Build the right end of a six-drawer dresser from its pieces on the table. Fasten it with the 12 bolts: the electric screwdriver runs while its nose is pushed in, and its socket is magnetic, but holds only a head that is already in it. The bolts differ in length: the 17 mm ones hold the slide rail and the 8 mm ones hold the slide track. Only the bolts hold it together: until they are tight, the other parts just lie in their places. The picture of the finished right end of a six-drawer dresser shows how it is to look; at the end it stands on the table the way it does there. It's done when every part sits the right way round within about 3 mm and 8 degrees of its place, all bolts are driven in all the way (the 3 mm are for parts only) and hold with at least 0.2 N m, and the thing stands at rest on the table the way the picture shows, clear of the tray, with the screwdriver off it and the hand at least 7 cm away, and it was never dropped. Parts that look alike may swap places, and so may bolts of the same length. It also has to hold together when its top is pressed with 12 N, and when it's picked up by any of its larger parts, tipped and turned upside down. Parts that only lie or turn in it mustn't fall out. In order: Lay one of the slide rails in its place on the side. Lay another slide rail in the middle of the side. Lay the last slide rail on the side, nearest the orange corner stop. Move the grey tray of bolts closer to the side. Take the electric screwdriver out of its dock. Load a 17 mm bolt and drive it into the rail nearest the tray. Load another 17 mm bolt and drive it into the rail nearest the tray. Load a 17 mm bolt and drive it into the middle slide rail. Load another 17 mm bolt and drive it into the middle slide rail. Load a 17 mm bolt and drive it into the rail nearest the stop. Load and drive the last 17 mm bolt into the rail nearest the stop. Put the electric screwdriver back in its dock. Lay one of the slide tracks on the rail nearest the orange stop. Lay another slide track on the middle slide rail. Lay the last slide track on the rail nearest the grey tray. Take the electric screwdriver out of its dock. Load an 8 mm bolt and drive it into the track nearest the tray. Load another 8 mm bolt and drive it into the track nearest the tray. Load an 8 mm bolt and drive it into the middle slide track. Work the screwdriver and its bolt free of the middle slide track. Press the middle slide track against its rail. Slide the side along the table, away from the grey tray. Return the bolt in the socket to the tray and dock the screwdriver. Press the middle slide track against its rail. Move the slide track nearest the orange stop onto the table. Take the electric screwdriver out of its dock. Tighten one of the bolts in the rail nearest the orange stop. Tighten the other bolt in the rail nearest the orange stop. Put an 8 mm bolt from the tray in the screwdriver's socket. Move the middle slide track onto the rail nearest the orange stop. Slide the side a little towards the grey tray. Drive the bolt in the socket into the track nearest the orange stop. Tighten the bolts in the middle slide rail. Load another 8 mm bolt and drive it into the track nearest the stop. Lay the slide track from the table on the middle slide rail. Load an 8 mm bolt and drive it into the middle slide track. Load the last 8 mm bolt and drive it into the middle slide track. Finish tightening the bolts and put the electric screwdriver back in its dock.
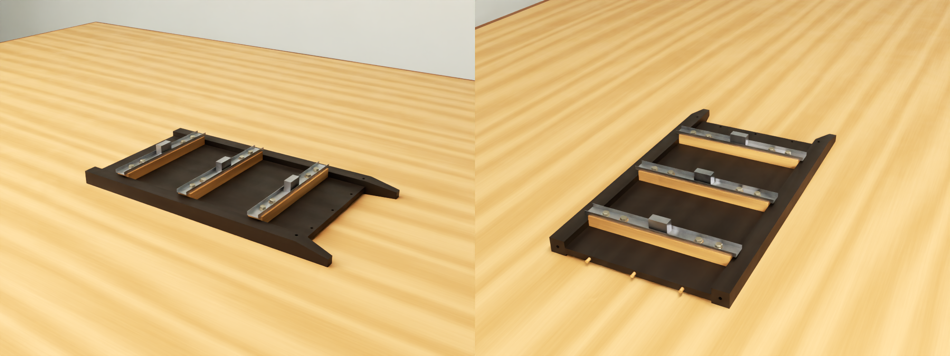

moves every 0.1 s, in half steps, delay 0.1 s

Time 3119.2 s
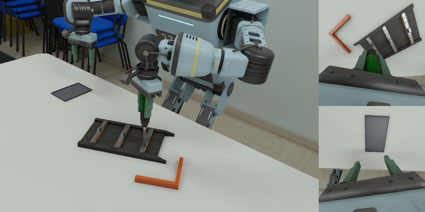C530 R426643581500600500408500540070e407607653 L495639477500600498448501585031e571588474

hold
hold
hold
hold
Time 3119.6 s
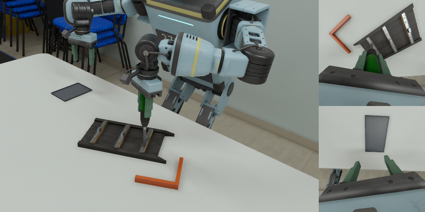C530 R426643581500600500408500540070e407607653 L495639477500600498448501585031e571588474

hold
hold
hold
hold
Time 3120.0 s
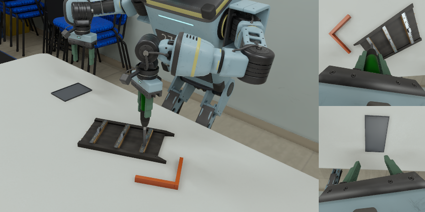C530 R426643581500600500408500540070e407607653 L495639477500600498448502585031e571588474

hold
hold
hold
hold
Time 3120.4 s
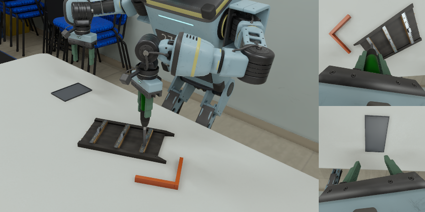C530 R426643581500600500408500540070e407607653 L495639477500600498448502585031e571588474

hold
hold
hold
hold
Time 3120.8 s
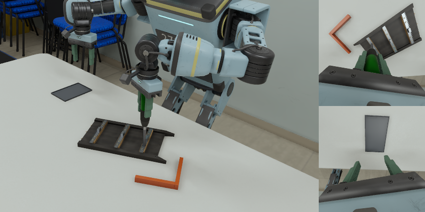C530 R426643581500600500408500540070e407607653 L495639477500600498448502585031e571588474

hold
hold
hold
hold
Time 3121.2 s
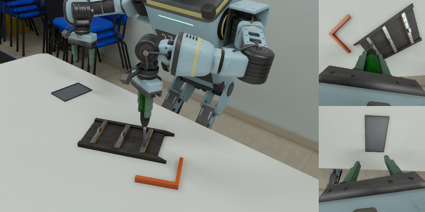C530 R426643581500600500408500540070e407607653 L495639477500600498448502585031e571588474

hold
hold
hold
hold
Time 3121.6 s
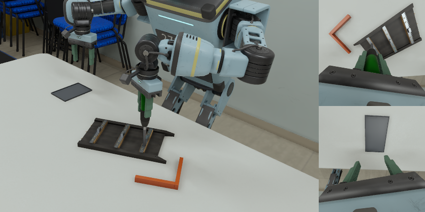C530 R426643581500600500408500540070e407607653 L495639477500600498448502585031e571588474

hold
hold
hold
hold
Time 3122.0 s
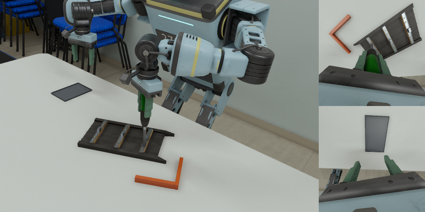C530 R426643581500600500408500540070e407607653 L495639477500600498448502585031e571588474

hold
hold
hold
hold
